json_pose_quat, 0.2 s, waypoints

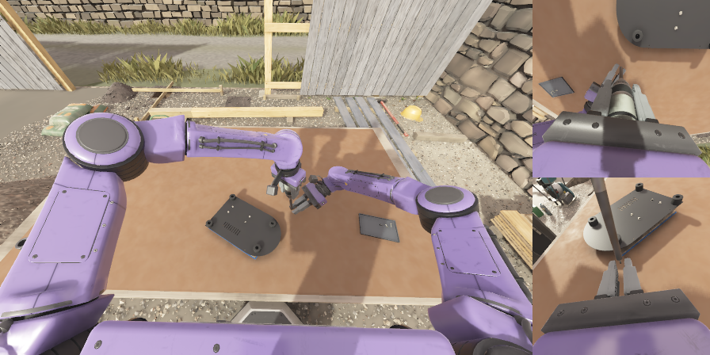R 502 -105 72, -36 77 -53, 91 42 0, 14. L 486 -70 219, 6 -15 -99, 66 75 -7, 34. Base. Camera 127 1 722, 64 1 -77, 2 -100 0
{"right": {"position": [0.502, -0.105, 0.072], "rotation": [0.407, -0.470, -0.738, -0.260], "gripper": 0.014}, "left": {"position": [0.486, -0.070, 0.219], "rotation": [0.055, 0.348, 0.934, -0.058], "gripper": 0.034}, "base": [0.000, 0.000, 0.000]}

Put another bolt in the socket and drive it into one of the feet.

{"right": {"position": [0.502, -0.105, 0.073], "rotation": [0.407, -0.470, -0.738, -0.261], "gripper": 0.016}, "left": {"position": [0.485, -0.070, 0.220], "gripper": 0.010}}
